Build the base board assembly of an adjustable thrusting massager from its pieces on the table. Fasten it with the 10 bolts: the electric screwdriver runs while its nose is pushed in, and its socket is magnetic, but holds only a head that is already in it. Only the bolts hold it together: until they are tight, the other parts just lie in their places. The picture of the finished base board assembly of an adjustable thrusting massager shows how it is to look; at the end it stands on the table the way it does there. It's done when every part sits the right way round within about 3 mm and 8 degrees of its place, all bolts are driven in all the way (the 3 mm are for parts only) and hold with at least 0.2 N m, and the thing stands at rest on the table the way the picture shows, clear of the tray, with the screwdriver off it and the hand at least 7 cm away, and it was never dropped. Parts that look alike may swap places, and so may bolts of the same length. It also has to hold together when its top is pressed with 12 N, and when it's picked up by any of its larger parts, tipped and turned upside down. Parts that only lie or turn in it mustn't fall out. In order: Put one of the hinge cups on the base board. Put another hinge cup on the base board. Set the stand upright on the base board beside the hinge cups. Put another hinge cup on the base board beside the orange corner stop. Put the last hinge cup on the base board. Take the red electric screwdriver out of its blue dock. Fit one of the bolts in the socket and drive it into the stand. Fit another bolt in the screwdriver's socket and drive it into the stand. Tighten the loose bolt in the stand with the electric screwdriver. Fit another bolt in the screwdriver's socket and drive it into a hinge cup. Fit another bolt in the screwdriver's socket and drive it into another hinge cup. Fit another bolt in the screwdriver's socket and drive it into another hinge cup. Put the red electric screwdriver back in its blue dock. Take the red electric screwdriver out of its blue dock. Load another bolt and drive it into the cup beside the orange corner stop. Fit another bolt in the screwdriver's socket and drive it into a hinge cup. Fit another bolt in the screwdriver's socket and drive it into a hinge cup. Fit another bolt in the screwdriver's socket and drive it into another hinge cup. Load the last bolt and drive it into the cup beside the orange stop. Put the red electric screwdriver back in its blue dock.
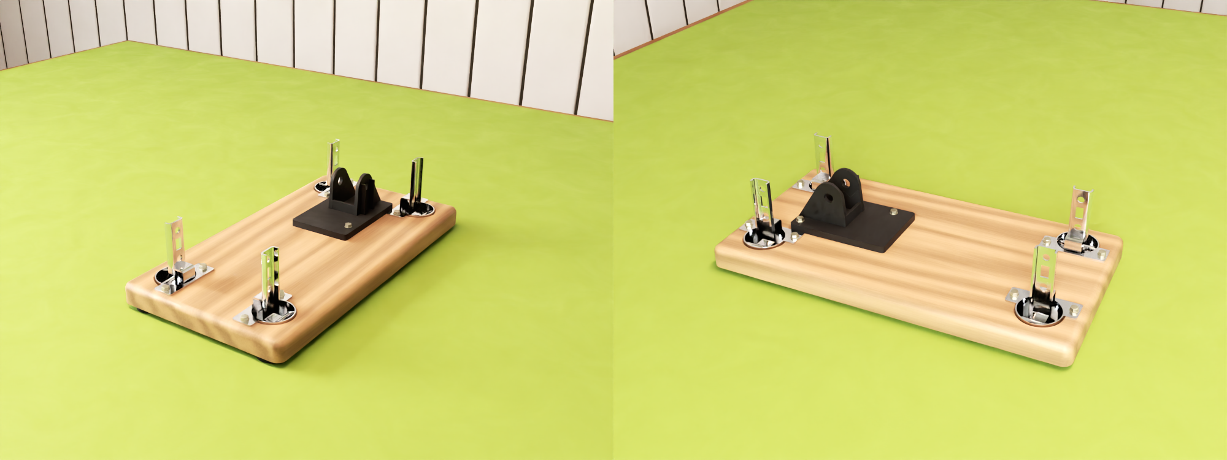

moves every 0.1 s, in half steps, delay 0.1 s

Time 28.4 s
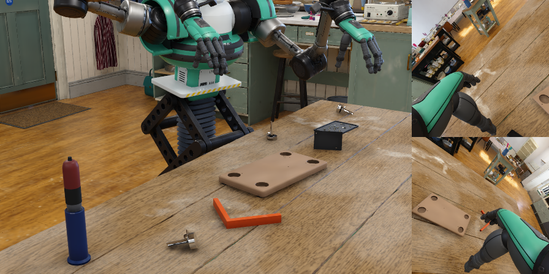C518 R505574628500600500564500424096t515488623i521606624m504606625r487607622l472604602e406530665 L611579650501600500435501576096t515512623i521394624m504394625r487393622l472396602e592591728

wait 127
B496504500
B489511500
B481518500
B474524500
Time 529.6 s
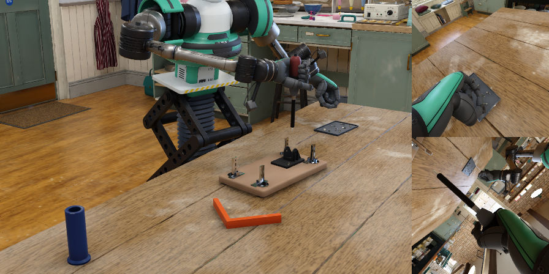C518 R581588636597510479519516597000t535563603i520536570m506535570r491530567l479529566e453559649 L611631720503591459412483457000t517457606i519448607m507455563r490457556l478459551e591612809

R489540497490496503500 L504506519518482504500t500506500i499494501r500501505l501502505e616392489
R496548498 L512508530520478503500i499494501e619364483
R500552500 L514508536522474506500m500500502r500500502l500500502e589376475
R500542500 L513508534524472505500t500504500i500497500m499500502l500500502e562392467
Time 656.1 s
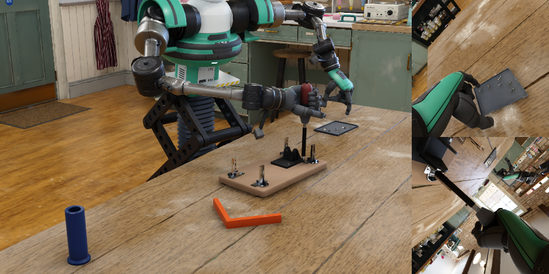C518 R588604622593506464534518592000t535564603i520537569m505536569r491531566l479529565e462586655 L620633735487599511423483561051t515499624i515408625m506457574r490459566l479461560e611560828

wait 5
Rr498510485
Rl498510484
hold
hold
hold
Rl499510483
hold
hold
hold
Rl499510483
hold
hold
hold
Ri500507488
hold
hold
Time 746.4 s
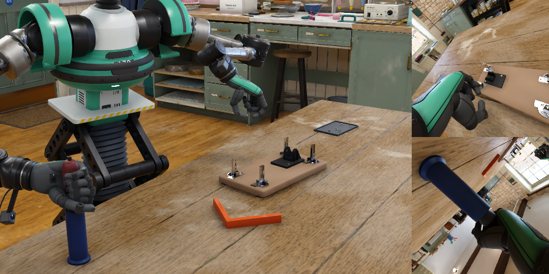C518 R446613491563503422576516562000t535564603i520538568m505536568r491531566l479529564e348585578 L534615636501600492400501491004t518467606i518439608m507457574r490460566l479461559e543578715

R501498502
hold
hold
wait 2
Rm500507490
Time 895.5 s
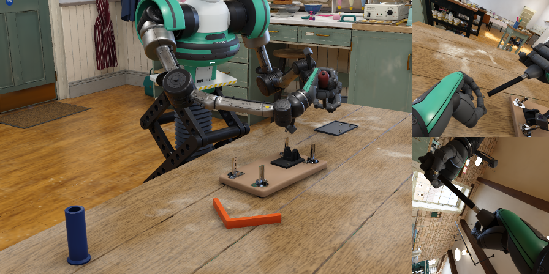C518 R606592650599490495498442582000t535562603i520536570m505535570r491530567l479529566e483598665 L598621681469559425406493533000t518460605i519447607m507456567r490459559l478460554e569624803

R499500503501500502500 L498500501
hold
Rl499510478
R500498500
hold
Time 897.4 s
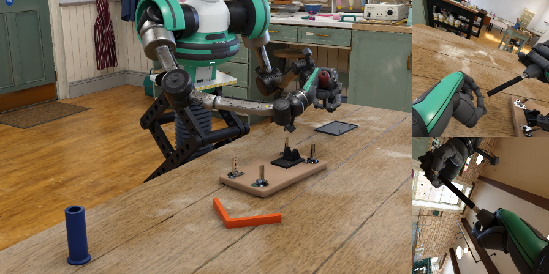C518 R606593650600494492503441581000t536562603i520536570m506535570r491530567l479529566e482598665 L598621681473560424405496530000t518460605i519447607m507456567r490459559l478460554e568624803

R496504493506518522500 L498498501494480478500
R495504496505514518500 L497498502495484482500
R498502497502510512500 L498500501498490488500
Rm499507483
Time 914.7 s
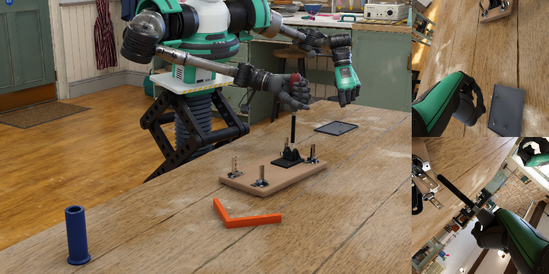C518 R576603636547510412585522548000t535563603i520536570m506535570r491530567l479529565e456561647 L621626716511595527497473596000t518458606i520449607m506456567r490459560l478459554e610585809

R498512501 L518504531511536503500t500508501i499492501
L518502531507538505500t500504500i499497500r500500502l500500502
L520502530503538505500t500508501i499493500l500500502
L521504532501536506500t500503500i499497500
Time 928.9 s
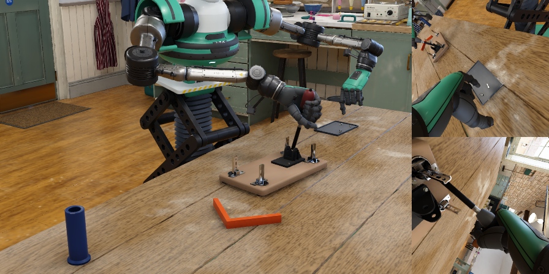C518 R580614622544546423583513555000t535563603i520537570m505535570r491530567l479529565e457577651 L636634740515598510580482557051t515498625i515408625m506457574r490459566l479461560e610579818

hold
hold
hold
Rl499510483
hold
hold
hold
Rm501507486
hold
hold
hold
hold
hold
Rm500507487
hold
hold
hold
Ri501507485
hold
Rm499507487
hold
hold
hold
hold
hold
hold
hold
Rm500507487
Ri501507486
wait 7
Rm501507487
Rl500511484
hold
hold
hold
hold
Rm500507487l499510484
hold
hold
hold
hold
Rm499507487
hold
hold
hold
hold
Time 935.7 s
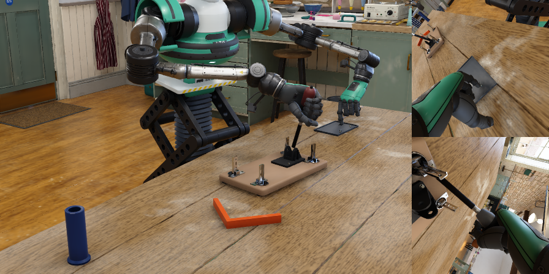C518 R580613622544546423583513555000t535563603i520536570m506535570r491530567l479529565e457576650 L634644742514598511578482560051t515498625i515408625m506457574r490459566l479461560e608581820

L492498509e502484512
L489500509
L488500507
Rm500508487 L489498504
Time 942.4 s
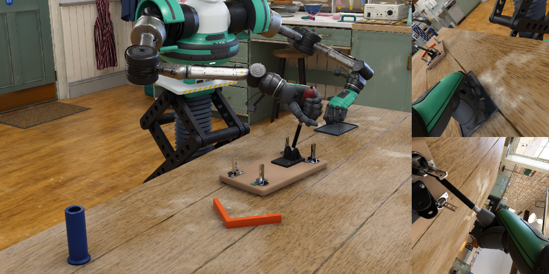C518 R580613622544546423583513555000t535563603i520536570m505535570r491530567l479529565e457577650 L620650738497600506581500558005t517467606i518439608m507457575r490460566l479461560e607586818

L498506501
L500506500
L500498500
hold
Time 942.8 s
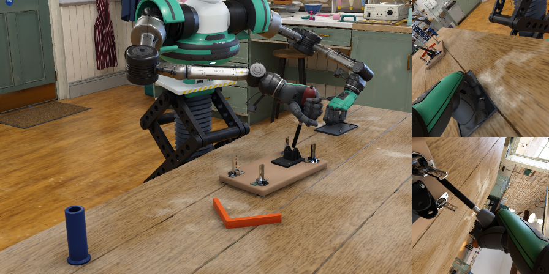C518 R580613622544546423583513555000t535563603i520536570m505535570r491530567l479529565e457577650 L620651738496600505582500558004t517467606i518439607m507457575r490460566l479461560e607587818

Rm500508487
Ri501508487
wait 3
Lt500499500i500501500
Lt500498499m500500499
L500500500t500497499i500503499m500500497r500500497l500500498
Rm501507486 Lt500497499i500503499l501500497
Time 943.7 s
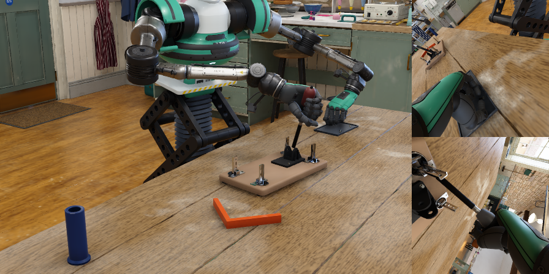C518 R580613622544546423583513555000t535563603i520537570m505535570r491530567l479529565e457577650 L620651738496600506582500558003t517466606i518439608m507457574r490460566l479461560e607586818

Ri501507486 Lt500497499m500500497r500500497
Rr498509484 Li500502499m500500497r500500497l501499497
Lm500500497r500500497
Lt500499500i500502500m500500497r500500497l500500498
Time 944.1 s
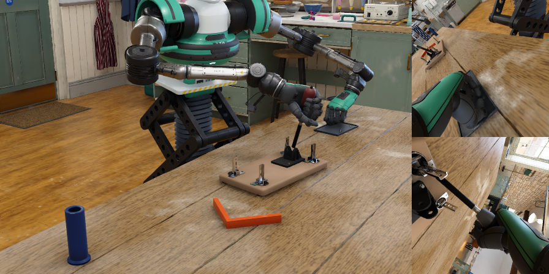C518 R580613622544546423583513555000t535563603i520537570m506535570r491530567l479529565e457577650 L620651738496600506582500558000t518463605i519442607m507457570r490460562l479461556e607587818

L498500501t500499500m500500497r500499497l500500498
Rm500507486 Lt500498500m500500497l500499498
Rr499510484 Lt500499500m500499498
Lt500498500i500502500r500499499
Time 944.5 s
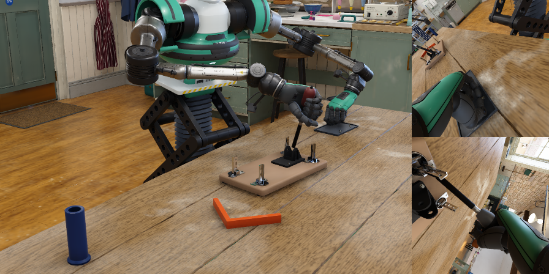C518 R580613622544546423583513555000t535563603i520537570m506535570r491530567l479529565e457577650 L620652738496600506582500558000t518461605i519444607m507457566r490459558l479460553e607587818

L501500502m500499499
Lt500498500
Lt500498500i500502500
L500502500i500502499
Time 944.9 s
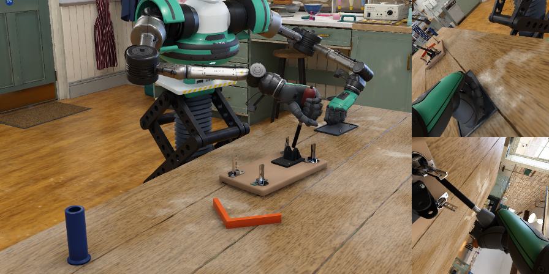C518 R580613622544546423583513555000t535563603i520537570m506535570r491530567l479529565e457577650 L620651738496600506582500558000t518460605i519445607m507455565r490458558l479459553e607587818

Rm499508487 Lt500498499
Rr499510484 L498500501t500497499i500502499
hold
hold
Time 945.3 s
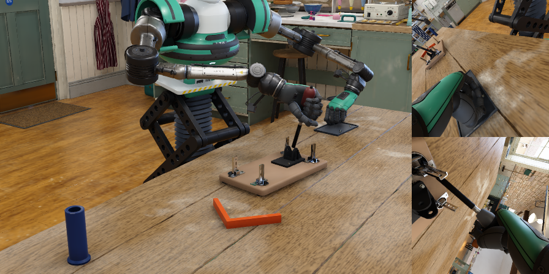C518 R580613622544546423583513555000t535563603i520537570m505535570r491530567l479529565e457577650 L620652738496600506582500558000t518460605i519446606m507455565r490458558l479459553e606587818

L500500500
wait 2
Rm500507486
hold
Rr500510484 Le479540496
hold
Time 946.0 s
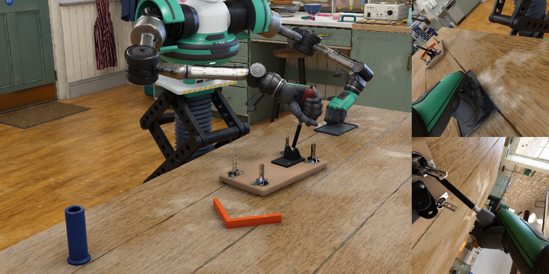C518 R580613622544546423583513555000t535563603i520537570m505535570r491530567l479529565e457577650 L620651738497600506582499558000t518459606i519446607m507455565r490458558l479459553e606587818

L499500503i500502500
L501492502m500500501
L498486501r500500501
L498480501l500500501
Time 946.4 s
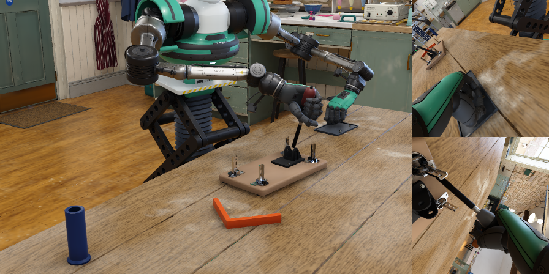C518 R580613622544546423583513555000t535563603i520537570m505535570r491531567l479529565e457577650 L620651738496600506581500558000t517459605i519446608m507455565r490458558l479459553e604591817

L498474501m500500501
Rr499509484 L500472500
Rm501507487 L500482500
L500492500r500500501
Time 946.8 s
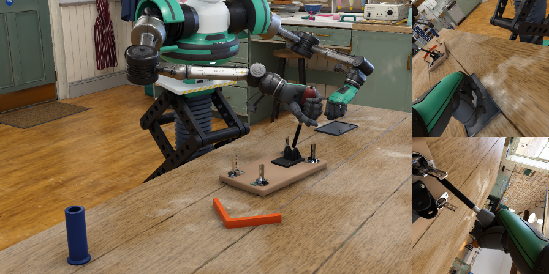C518 R580613622544546423583513555000t535563603i520537570m505535570r491531567l479529565e457577650 L620646738497600506582500558000t517459606i519446608m507455566r490458559l478459553e605589818

Lm500501501
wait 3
Rm500507486
hold
Rr498509484
hold
Rm499508487
hold
hold
L498498501
Rr499509484 L496486498502496499500
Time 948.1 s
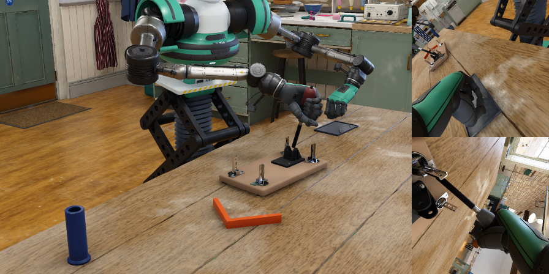C518 R580613622544546423583513555000t535563603i520537570m505535570r491530567l479529565e457577650 L620645738496600506581500558000t517459606i519446608m507456567r490458560l478459554e605589818

L496474493504490495500
L493476483508478493500
Rm500507486 L489484476509470492500
Rr500510484 L489490472509466492500
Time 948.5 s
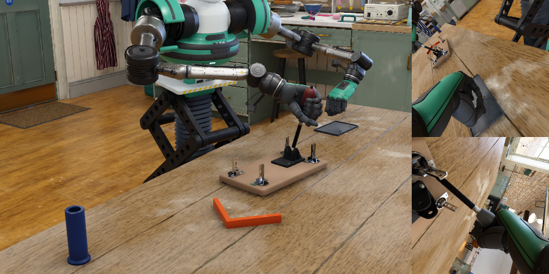C518 R580613622544546423583513555000t535563603i520537570m505535570r491530567l479529565e457577650 L619642736499600509576495564000t517459606i519446608m507456567r490458560l478459554e605588819

L490490471509466492500
Ri500507485 L489490472511466491500
L489492472511464491500
L489492472511464491500
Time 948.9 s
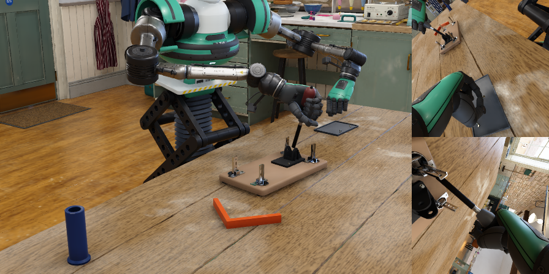C518 R580613622544546423583513555000t535563603i520537570m505535570r491531567l479529565e457577650 L617640730501599517558486581000t517459606i519446608m507456567r490458560l478459554e606588818

L489490472509464492500
L489488472508464493500
L489488472506464494500
Ri501507486r499509484 L487490473503464494500
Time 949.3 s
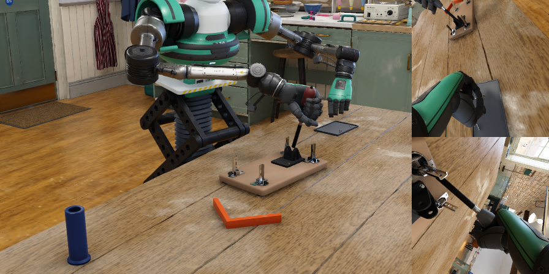C518 R580613622544546423583513555000t535563603i519536570m505535570r491531567l479529565e457577650 L615638724501597524533477591000t517459606i519446608m507456567r490458560l478459554e606589815

Rm501508487 L490490474500462496500
L490490474497462495500
L490490474495464496500
Rl500511483 L489492476491464496500
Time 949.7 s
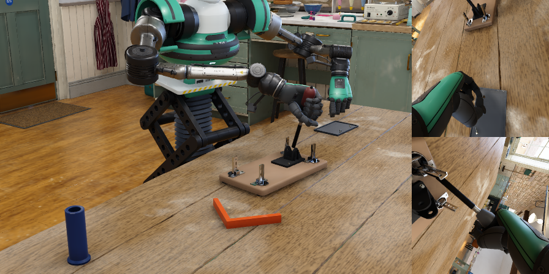C518 R580613622544546423583513555000t535563603i520536570m506535570r491530567l479529565e457577650 L612636718498597525506476597000t517459606i519446608m507456567r490458560l478459554e606591812

L490490478489464497500
Rm500507487 L491490480487464498500
L491488480485466497500t501499500
Rl499510483 L491490480485466497500
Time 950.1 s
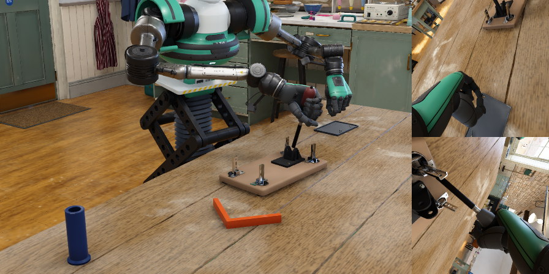C518 R580613622544546423583513555000t535563603i520536570m506535570r491530567l479529565e457577650 L610634713494598516480483596000t517459606i519446608m507456567r490458560l478459554e605593812

R498494501 L491490480485466497500
R498478501 L490492478483466498500t500498499i500502499
R498458501m499507486 L490490478481468499500
R498446501r498509484 L490490478479468500500
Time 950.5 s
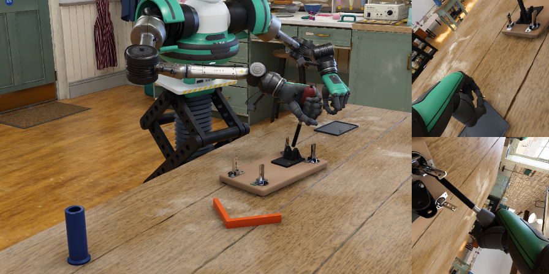C518 R580612622544546423583513555000t535563603i520536570m506535570r491530567l479529565e457576650 L608632708493600503456495590000t518459606i519446608m507456567r490458560l478459554e603596813

R499442503 L488492479479468500500
R503440505503498498500 L489494481478470501500
R509440508506496494500 L490494483476472502500
R517450513511492487500 L492492482474472503500
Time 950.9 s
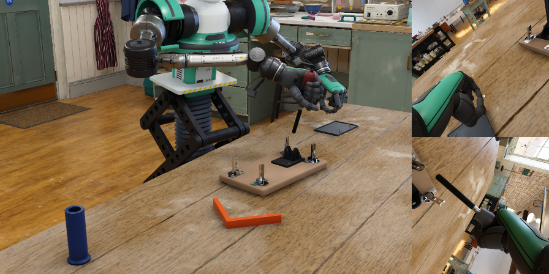C518 R580600622545546423582512555000t535563603i520536570m505535570r491530567l479529565e456571648 L606630703494599486437507577000t518459606i519446608m507456567r490458560l478459554e598602813

R522466518516488479500r499510484 L490490483474474503500
R525482520520486475500 L490492483472474504500
R528492521521484472500i501507486m500508487 L490494483471476505500e465528504
R529494523521482472500 L488496484471478505500
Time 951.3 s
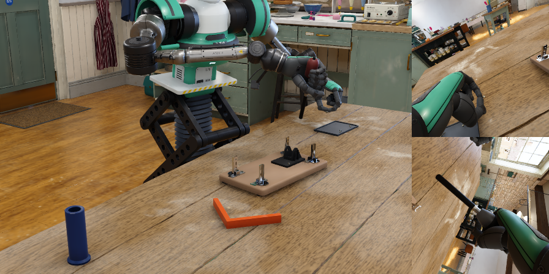C518 R585593626557546432578496562000t535563603i520536570m505535570r491530567l479529565e456570648 L605628698496594466423519561000t518459606i519446608m507456567r490458560l478459554e592608813

R529496527521484472500e510474494 L489496485471478505500
R527494528517486477500r500510484 L492496486475482505500
R518496515513490483500e527406491 L494496490481486504500
R510494501511494487500 L495496491485488502500
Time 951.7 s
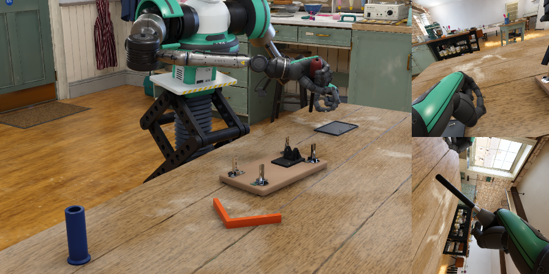C518 R592592632572542446568472568000t535563603i520536570m505535570r491530566l479529565e459565647 L603627694499585447414526543000t518459606i519446608m507456567r490458560l478459554e583615814

R509496504511492487500 L495498491483488503500
R518500520515488482500e531484501 L490498487477486504500
R524498523518486476500m501508487 L490496483472482504500
R529502527518484476500 L489496481469478506500
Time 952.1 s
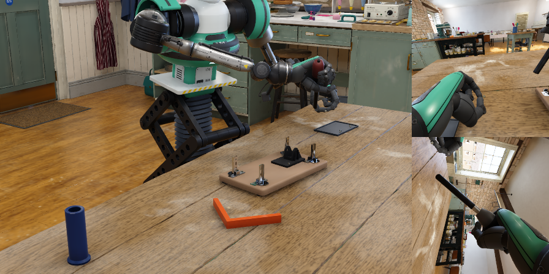C518 R596591633580538454559458569000t535563603i520536570m505535570r491531566l479529565e464554647 L602626691502577436410529531000t518459606i519446608m507456567r490458560l478459554e576619813

R527508531518486478500r499509484 L489496481469478506500
R521516537512492484500 L487496482471478505500e433526478
R514524540505496493500 L488492479472480504500
R510526538 L488482475480488502500
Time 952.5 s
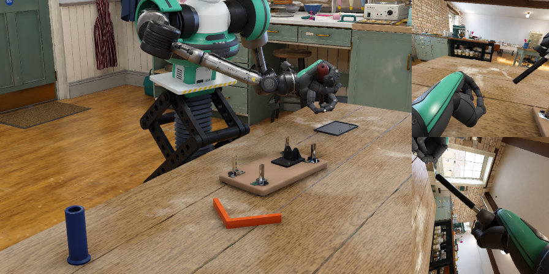C518 R601593640589529466545442568000t535563603i520536570m506535570r491530566l479529565e471559648 L600625687510562422405530511000t518459606i519446608m507456567r490458560l478459554e561625809

R508520530m500508487 L489476472491494500500
R503512517e506506503 L493484483
hold
hold
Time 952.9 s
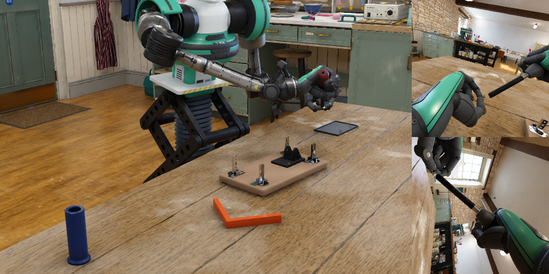C518 R603598646590528467544441568000t535563603i520536570m506535570r491530566l479529565e473563648 L598621681515555418404529502000t518459606i519446608m507456567r490458560l478459554e556627803

Rm499508487r498509484
L500500500
hold
hold
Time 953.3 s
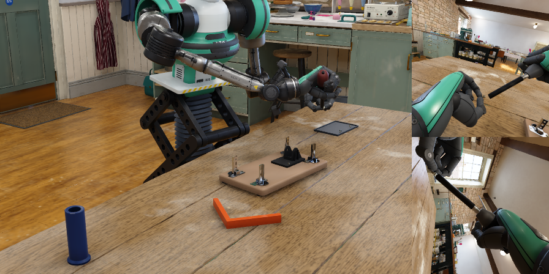C518 R603598646590528467544441568000t535563603i520536570m505535570r491530566l479529565e473563648 L598621681515555418404529502000t518459606i519446608m507456567r490458560l478459554e555627803

hold
hold
Rr499510484
hold
hold
Rm500508487
hold
Rr499510484
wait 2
Rm501508487
L500498500499498503500t501497498i501503498
L497500499496494505500m500499499r500500499
Rl499511484 L496500500495486507500l500500499e482510485
Rr500510484 L493502499494480510500t500497498m500499498r499499498e485510478
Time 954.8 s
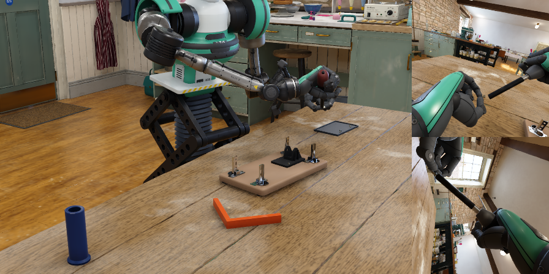C518 R603598646590528467544441568000t535563603i520536570m506535570r491530566l479529565e473563648 L598621681515554417404527500000t518459606i519446607m507456567r490458559l478459554e554627802

L492500498492476514500e492506474
R500496500m500508487 L494498497490474515500e496502472
L493500499490476515500e499502470
L493500499492478514500e506502474
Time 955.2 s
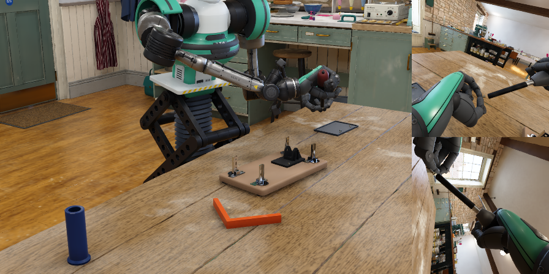C518 R603597646590528467544441568000t535563603i520536570m506535570r492531566l479529565e473563648 L597621681524551417403518483000t518459606i519446607m507455565r490457558l478459553e552628797

Rr499509484 L496498498494482510500e509500476
Rm499508487 L495496496497488506500e511498480
L495496496498494504500
L499496498
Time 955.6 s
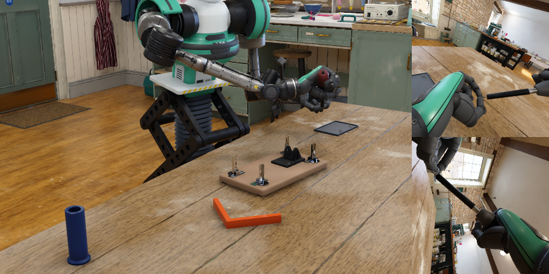C518 R603597646590528467544441568000t535563603i520536570m506535570r491531566l479529565e473563648 L596621681531549418405509469000t518459606i519446607m507455565r489457558l478459553e554628792

L499496498
L499496498
Rr499509484 L499496498502502496500
L500498500504510491500
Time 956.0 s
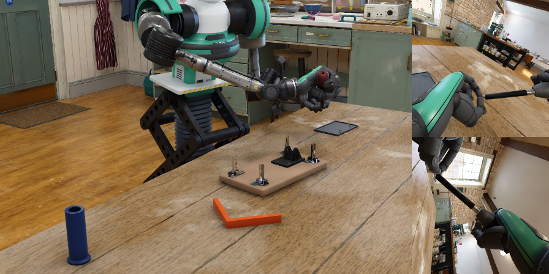C518 R603598646590528467544441568000t535563603i520536570m505535570r491531566l479529565e473563648 L596620680532549418406508468000t518459606i519446607m507455565r489457558l478459553e554628791

L500498500505516485500
Rl500510484 L501498502508518482500e535494526
Rm500508487 L501498502508514477500
L500498500507506471500
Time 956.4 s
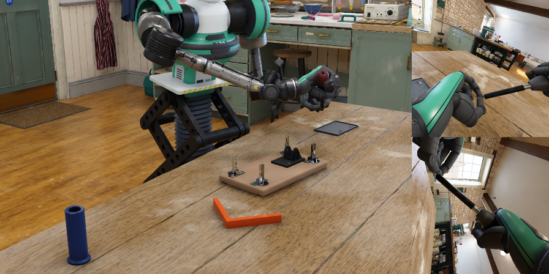C518 R603598646590528467544441568000t535563603i520536570m505535570r491530566l479529565e473563648 L596620680529549418404519478000t518459606i519446607m507455565r489457558l478459553e558628795

L499500498505498468500
L499500498503490464500
Rl499510484 L500498500501494474500
L503498501503510498500
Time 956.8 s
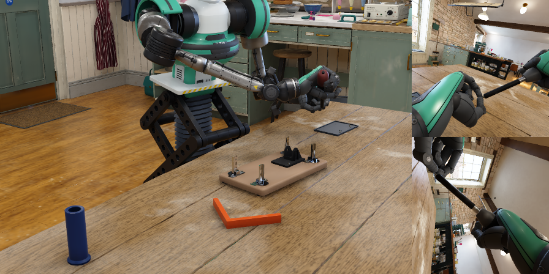C518 R603598646590528467544441568000t535563603i520536570m505535570r491530566l479529565e473563648 L596620680540545420411541479000t518459606i519446607m507455565r489457558l478459553e561627796

L503498501505522518500
L503496501505526525500e530490524
L503496501506526527500i500503499
L503496501507526528500
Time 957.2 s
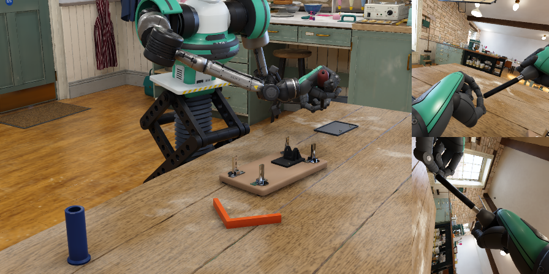C518 R603598646590528467544441568000t535563603i520536570m505535570r491530566l479529565e473563648 L596620679527549417407536490000t518459606i519446607m507455565r489457558l478459553e565626799

Rm501508487r498509484 L503496501506524527500
L503498501505522525500t501496498
L500498500
Ri502507487 L497498499500496496500
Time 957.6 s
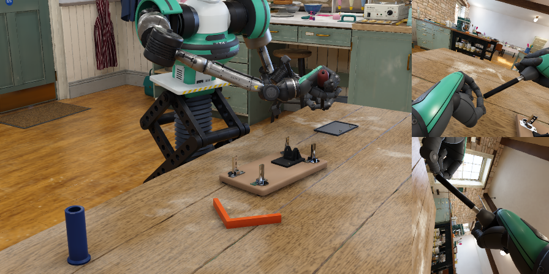C518 R603598646590528467544441568000t535563603i520536570m506535570r491530566l479529565e473563648 L596620679503556417402517508000t517459606i519447607m507455565r489457558l478459553e572623803

L496498500496482481500
Rm500508487r499510484 L496498500495478475500e465514483
Rl500510483 L496498498495478475500
L497500499494480478500
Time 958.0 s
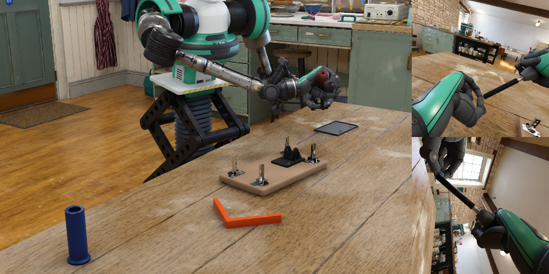C518 R603598646590528467544441568000t536563603i520536570m506535570r491530566l479529565e473563648 L596619679514554417403526500000t518459606i519446608m507455565r489457558l478459553e568625801

L497500499495484482500
Ri501507487
hold
hold
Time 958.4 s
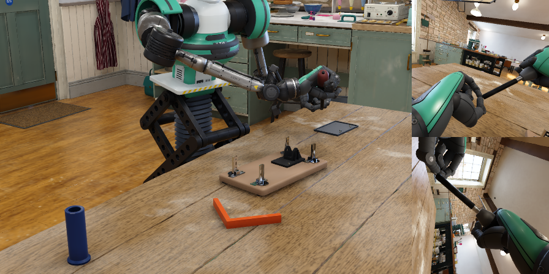C518 R603598646590528467544441568000t536563603i520536570m506535570r491530566l479529565e473563648 L596619679530548418408537489000t518459606i519446608m507455565r489457558l478459553e563626799

Rm499508487r499510484
hold
hold
Rl499510484 L498500501t501497499i500502499m500501501r500501501
Ri500508487 L499502503t501498499i500501499m500501502r500501502l501500501
